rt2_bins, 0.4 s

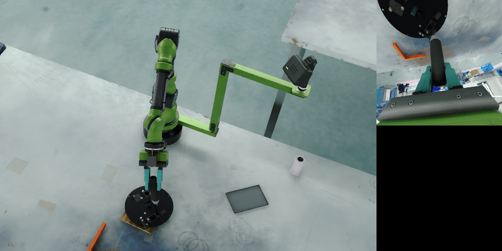R 412 137 970, 60 28 -75, -28 95 13, 31. Camera 1297 494 2383, -64 -19 -75, -37 92 9

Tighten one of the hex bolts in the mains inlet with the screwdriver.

0 128 128 124 128 128 128 254
